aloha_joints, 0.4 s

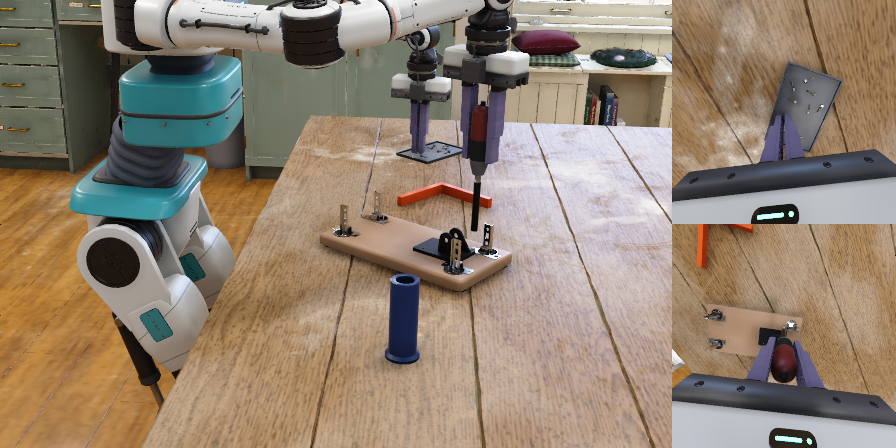R joints 90 29 -80 66 -94 99 -18, 583 -214 194, 1 1 -100, 82 -58 0, 33. L joints 82 61 -103 83 -91 70 -81, 482 410 15, 0 0 -100, 97 -24 0, 5. Torso joints 340. Base. Camera 485 -1640 619, -9 93 -36, 100 10 1
[1.428, 1.062, -1.790, 1.451, -1.596, 1.220, -1.416, 0.04, 1.567, 0.506, -1.395, 1.146, -1.647, 1.719, -0.323, 0.26, 0.340, 0.000, 0.000, 0.000]

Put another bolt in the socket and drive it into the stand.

[1.421, 1.059, -1.792, 1.444, -1.598, 1.211, -1.419, 0.00, 1.569, 0.502, -1.395, 1.142, -1.647, 1.721, -0.323, 0.00, 0.340, 0.000, 0.000, 0.000]
